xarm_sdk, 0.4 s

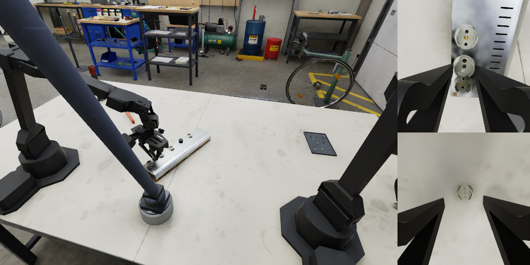R 210 -727 46, -1 0 -100, -48 88 0, 40. L 159 80 59, -1 -1 -100, -43 -90 1, 22. Camera -310 -211 571, 77 20 -60, 26 -97 1
right.set_servo_cartesian([210.1, -727.0, 46.4, 179.9, -0.3, -151.5])
right.set_gripper_position(521)
left.set_servo_cartesian([159.4, 79.7, 58.7, 179.5, 0.4, -25.7])
left.set_gripper_position(284)

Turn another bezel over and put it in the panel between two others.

right.set_servo_cartesian([210.2, -726.9, 46.6, 179.9, -0.3, -151.4])
left.set_servo_cartesian([158.9, 79.4, 54.7, 179.4, 0.5, -25.6])
left.set_gripper_position(265)
